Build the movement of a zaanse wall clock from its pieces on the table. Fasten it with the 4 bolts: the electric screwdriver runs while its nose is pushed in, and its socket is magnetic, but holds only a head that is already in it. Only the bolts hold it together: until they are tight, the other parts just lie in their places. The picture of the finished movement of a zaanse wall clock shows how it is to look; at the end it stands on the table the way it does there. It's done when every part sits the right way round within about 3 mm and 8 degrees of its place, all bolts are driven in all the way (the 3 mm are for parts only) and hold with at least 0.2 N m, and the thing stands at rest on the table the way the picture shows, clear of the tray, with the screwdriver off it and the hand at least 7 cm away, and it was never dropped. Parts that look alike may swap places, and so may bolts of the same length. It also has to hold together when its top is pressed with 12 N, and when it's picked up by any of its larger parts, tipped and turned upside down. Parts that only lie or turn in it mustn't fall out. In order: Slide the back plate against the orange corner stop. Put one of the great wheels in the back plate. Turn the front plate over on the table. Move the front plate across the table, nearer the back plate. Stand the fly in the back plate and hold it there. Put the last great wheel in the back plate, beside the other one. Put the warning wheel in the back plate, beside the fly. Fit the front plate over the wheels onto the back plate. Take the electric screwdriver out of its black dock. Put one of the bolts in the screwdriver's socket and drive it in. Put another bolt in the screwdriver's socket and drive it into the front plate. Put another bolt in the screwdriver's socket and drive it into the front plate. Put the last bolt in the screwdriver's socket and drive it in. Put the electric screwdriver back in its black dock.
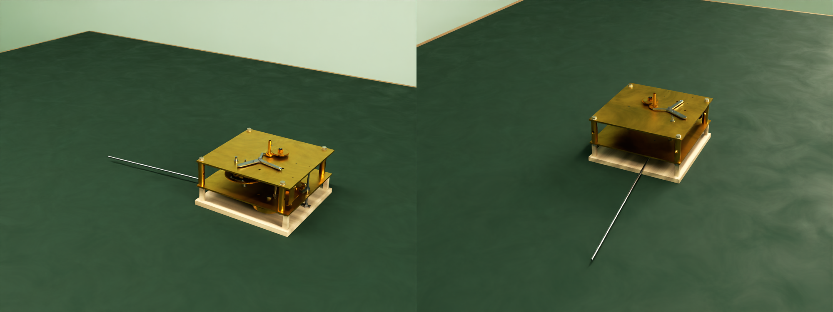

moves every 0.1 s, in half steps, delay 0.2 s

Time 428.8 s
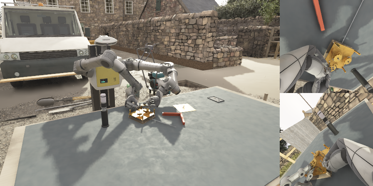C519 R494625529566526429426511434000t517542633i518554635m507549568r489547560e444544561 L510621531406514468485401501000t518456634i518443635m507451568r489453560e563576633

Rt505509497 Lt501490497
Rt505509497 Lt501490496
Rt505509497 Lt501490496
Rt505509497 Lt501490496
Rt505509497 Lt501490497
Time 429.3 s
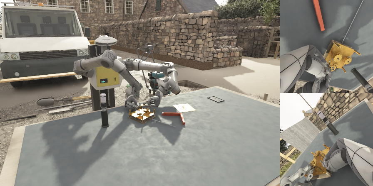C519 R494625529566526429426511434000t517542633i518554635m507549568r489547560e444544561 L510621531406514468485401501000t518456634i518443635m507451568r489453560e563576633

Rt505509497 Lt501490497
Rt505509497 Lt501490497
Rt505509497 Lt501490496
Rt505509497 Lt501490496
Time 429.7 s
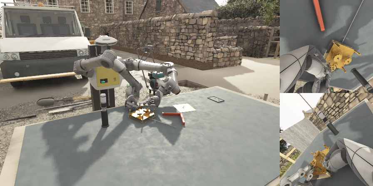C519 R494625529566526429426511434000t517542633i518554635m507549568r489547560e444544561 L510621531406514468485401501000t517456634i518443635m507451568r489453560e563576633

Rt505509497 Lt501490496
Rt505509497 Lt501490497
Rt505509497 Lt501490497
Rt505509497 Lt501490497
Rt505509497 Lt501490496
